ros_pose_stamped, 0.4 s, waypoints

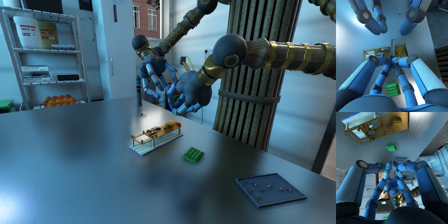R 570 -5 229, 0 73 -68, -60 54 59, 56, tips 0 -38 179, 37 0 179, 0 37 179, -37 0 179. L 571 75 169, 0 -71 -71, -71 -50 50, 3, tips 0 12 176, 11 0 176, 1 -11 176, -11 2 176. Base. Camera 945 519 345, -57 -76 -32, -80 60 1
right_pose: {position: {x: 0.5701, y: -0.0052, z: 0.2286}, orientation: {x: -0.290, y: 0.869, z: 0.379, w: 0.128}}
right_gripper: {position: 0.0555}
right_thumb: {thumb_x: 0.0000, thumb_y: -0.0378, thumb_z: 0.1791}
right_index: {index_x: 0.0371, index_y: -0.0003, index_z: 0.1786}
right_middle: {middle_x: 0.0002, middle_y: 0.0373, middle_z: 0.1787}
right_ring: {ring_x: -0.0374, ring_y: 0.0002, ring_z: 0.1788}
left_pose: {position: {x: 0.5706, y: 0.0748, z: 0.1688}, orientation: {x: 0.852, y: -0.355, z: 0.147, w: 0.354}}
left_gripper: {position: 0.0030}
left_thumb: {thumb_x: 0.0000, thumb_y: 0.0120, thumb_z: 0.1756}
left_index: {index_x: 0.0113, index_y: -0.0001, index_z: 0.1761}
left_middle: {middle_x: 0.0009, middle_y: -0.0106, middle_z: 0.1757}
left_ring: {ring_x: -0.0112, ring_y: 0.0016, ring_z: 0.1758}
base: {forward: 0.0000, left: 0.0000, turn_left: 0.000}

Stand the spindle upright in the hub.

right_pose: {position: {x: 0.5696, y: -0.0005, z: 0.2241}, orientation: {x: -0.479, y: 0.779, z: 0.342, w: 0.218}}
right_gripper: {position: 0.0558}
right_thumb: {thumb_x: 0.0000, thumb_y: -0.0375, thumb_z: 0.1792}
right_index: {index_x: 0.0374, index_y: -0.0002, index_z: 0.1787}
right_middle: {middle_x: 0.0002, middle_y: 0.0377, middle_z: 0.1788}
right_ring: {ring_x: -0.0375, ring_y: -0.0001, ring_z: 0.1784}
left_gripper: {position: 0.0000}
left_thumb: {thumb_x: 0.0000, thumb_y: 0.0034, thumb_z: 0.1705}
left_index: {index_x: -0.0046, index_y: 0.0003, index_z: 0.1661}
left_middle: {middle_x: 0.0000, middle_y: 0.0053, middle_z: 0.1656}
left_ring: {ring_x: 0.0046, ring_y: 0.0004, ring_z: 0.1659}
base: {forward: 0.0000, left: -0.0001, turn_left: 0.000}
